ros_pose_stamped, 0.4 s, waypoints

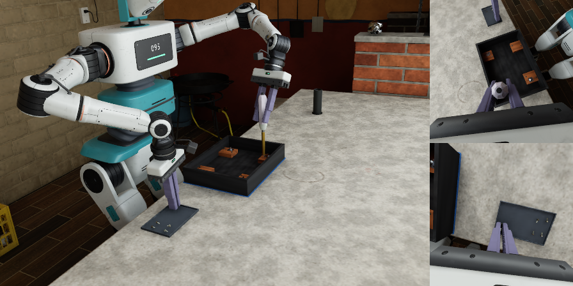R 388 -296 19, -1 13 -99, 8 -99 -13, 6. L 492 96 168, -9 -42 -90, -98 21 0, 28. Base. Camera 1050 -1151 637, -48 80 -38, 87 49 -5
right_pose: {position: {x: 0.3882, y: -0.2962, z: 0.0188}, orientation: {x: -0.997, y: -0.038, z: 0.003, w: 0.065}}
right_gripper: {position: 0.0065}
left_pose: {position: {x: 0.4919, y: 0.0955, z: 0.1676}, orientation: {x: 0.613, y: -0.759, z: 0.138, w: 0.169}}
left_gripper: {position: 0.0281}
base: {forward: 0.0000, left: 0.0000, turn_left: 0.000}

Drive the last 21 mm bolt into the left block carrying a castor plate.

right_pose: {position: {x: 0.3892, y: -0.2979, z: 0.0168}, orientation: {x: -0.999, y: -0.039, z: 0.000, w: 0.001}}
right_gripper: {position: 0.0094}
left_pose: {position: {x: 0.4928, y: 0.0959, z: 0.1627}, orientation: {x: 0.612, y: -0.759, z: 0.142, w: 0.172}}
left_gripper: {position: 0.0000}
base: {forward: 0.0000, left: -0.0001, turn_left: 0.000}
